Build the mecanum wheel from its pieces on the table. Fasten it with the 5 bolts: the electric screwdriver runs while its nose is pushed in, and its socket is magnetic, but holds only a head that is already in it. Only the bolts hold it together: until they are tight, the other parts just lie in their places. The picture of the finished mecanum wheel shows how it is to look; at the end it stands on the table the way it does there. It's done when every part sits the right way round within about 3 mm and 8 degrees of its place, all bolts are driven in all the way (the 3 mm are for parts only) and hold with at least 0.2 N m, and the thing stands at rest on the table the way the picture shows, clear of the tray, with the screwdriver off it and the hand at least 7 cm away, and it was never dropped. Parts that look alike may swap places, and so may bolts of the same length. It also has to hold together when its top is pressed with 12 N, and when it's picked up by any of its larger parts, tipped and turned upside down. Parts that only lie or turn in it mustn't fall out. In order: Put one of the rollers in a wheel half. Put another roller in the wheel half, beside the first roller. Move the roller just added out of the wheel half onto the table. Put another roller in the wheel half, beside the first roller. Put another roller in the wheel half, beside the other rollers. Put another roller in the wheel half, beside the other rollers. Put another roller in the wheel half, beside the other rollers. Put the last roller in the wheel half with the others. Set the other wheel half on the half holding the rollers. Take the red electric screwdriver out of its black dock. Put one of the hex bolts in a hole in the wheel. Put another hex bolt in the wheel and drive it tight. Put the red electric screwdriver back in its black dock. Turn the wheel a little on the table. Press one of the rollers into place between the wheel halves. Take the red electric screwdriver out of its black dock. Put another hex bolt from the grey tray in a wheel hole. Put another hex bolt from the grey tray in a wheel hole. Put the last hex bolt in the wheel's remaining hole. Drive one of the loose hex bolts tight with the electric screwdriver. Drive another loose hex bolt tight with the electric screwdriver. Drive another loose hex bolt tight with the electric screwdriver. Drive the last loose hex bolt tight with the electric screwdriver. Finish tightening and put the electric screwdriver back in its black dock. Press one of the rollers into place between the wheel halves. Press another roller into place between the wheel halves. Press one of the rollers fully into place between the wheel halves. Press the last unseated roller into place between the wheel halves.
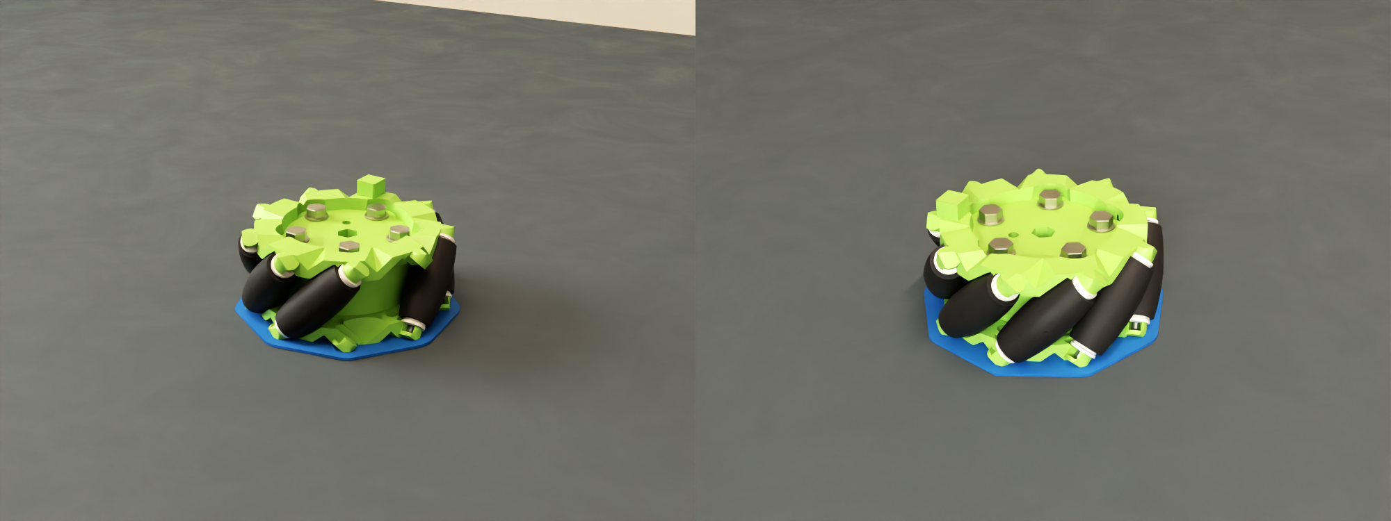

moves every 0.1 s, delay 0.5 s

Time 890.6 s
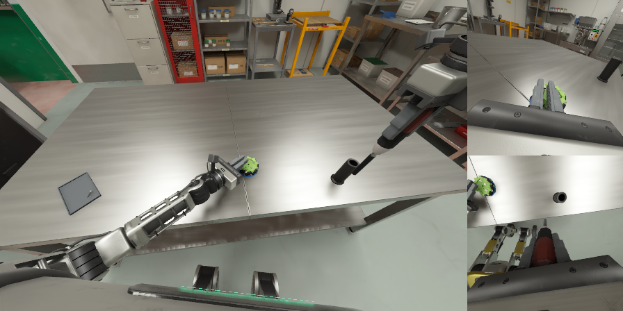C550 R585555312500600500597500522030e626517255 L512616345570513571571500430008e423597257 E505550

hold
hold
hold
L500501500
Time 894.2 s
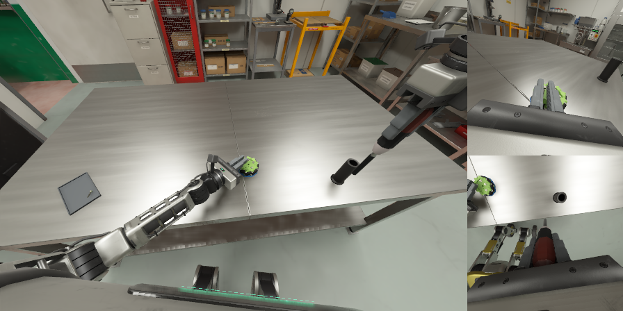C550 R585555312500600500597500522030e626517255 L512616345570513571571500430008e423597256 E505550

L500500500
hold
L500500501
hold
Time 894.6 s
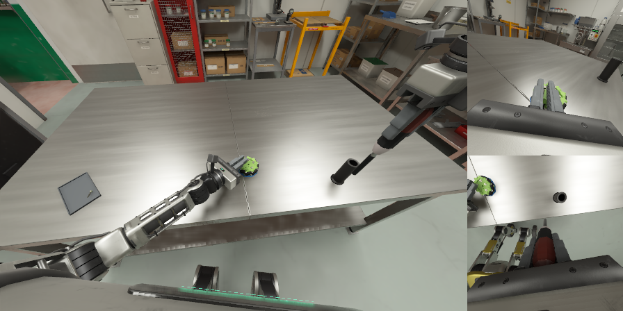C550 R585555312500600500597500522030e626517255 L512616345570512571571500430008e423597256 E505550

hold
L500501501
L500502501
hold
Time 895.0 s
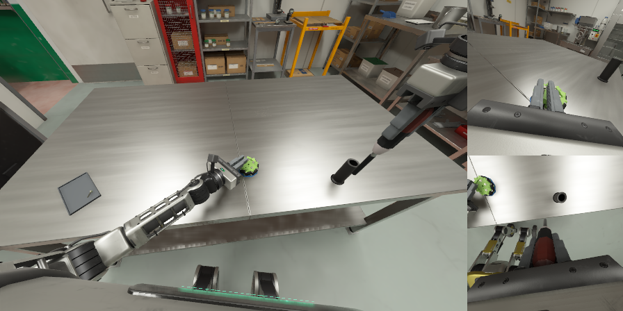C550 R585555312500600500598500522030e626517255 L512616345569513571571500430008e423597257 E505550

L500501500
hold
hold
hold
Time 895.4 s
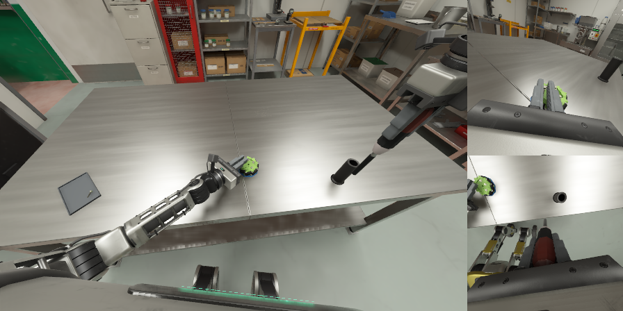C550 R585555312500600500598500522030e626517255 L512616346570513571571500430008e423597257 E505550

hold
hold
hold
L500501500
